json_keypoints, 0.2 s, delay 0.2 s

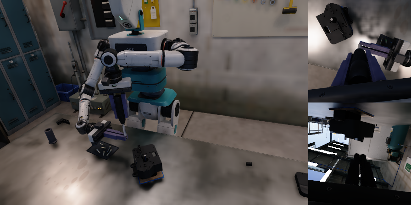R 484 111 123, -1 100 -1, -100 -1 0, 5. L 481 119 248, 1 1 -100, 43 -90 0, 32. Base. Camera 1065 596 703, -77 -41 -48, -42 90 -9
{"right": {"points": [485.0, -9.0, 123.8, 495.9, 111.2, 122.9, 471.1, 110.9, 122.8]}, "left": {"points": [479.0, 117.7, 368.3, 492.0, 95.0, 248.2, 469.4, 142.4, 248.3]}, "base": [0.0, 0.0, 0.000]}

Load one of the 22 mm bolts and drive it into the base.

{"right": {"points": [485.1, -8.6, 124.7, 496.9, 111.6, 124.8, 470.1, 111.2, 124.8]}, "left": {"points": [478.4, 118.7, 370.9, 484.6, 110.7, 250.9, 476.1, 128.8, 250.9]}}
